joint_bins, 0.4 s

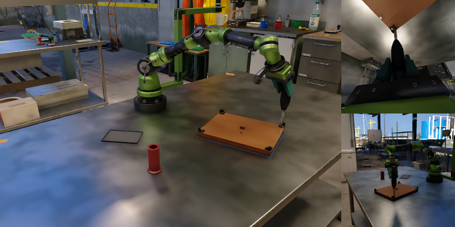R joints -29 57 -43 48 -81 -97 123, 578 243 182, 10 55 -83, -99 16 -1, 38. Camera 1079 -730 534, -71 57 -40, 63 78 -2

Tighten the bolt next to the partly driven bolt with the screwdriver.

128 128 128 127 128 128 128 76
